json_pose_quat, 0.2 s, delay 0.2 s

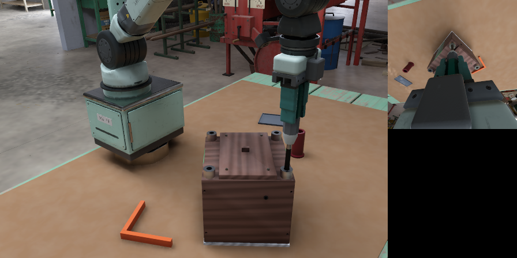R 600 -86 337, 0 0 -100, -1 -100 0, 29. Camera 890 -694 634, -61 66 -45, 75 66 -4
{"arm": {"position": [0.600, -0.086, 0.337], "rotation": [0.001, 1.000, -0.007, 0.001], "gripper": 0.029}}

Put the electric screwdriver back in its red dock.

{"arm": {"position": [0.587, -0.052, 0.364], "rotation": [0.001, 0.999, 0.035, 0.002], "gripper": 0.000}}
